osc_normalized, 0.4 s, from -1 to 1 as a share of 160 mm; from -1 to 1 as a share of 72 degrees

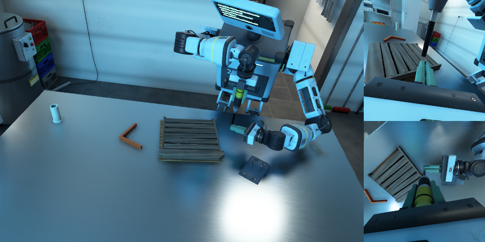R 460 28 282, 0 0 -100, 0 100 0, 32. L 453 38 114, -20 -97 -15, -98 20 0, 2. Base. Camera 1493 109 937, -74 -24 -63, -36 93 7

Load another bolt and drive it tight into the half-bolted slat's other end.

[-0.041, -0.003, -0.042, 0.000, 0.000, 0.000, 0.73, 0.000, 0.000, 0.000, 0.000, 0.000, 0.000, 0.94, 0.000, 0.000, 0.000]
